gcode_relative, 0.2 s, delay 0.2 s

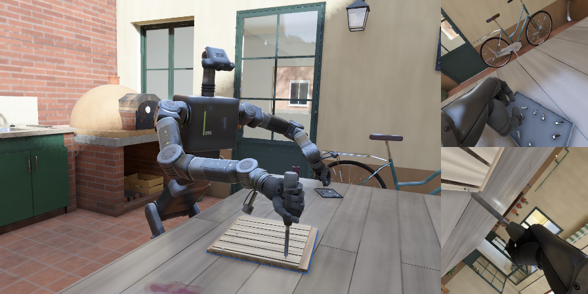R 797 -304 932, 75 -65 -9, 63 76 -19, 0, tips 36 63 103, 20 36 70, 6 35 70, -9 30 67, -21 29 65. L 366 501 789, 20 15 -97, 34 -94 -7, 4, tips 18 -33 106, 18 -61 108, 6 -44 74, -10 -40 66, -21 -39 59. Base. Camera 1284 -922 1198, -77 62 -14, 62 78 3

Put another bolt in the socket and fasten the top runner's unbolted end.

T1 G91 G1 X0.6 Y-0.9 Z-4.7
T1 M100 (middle) -0.3 0.0 0.9
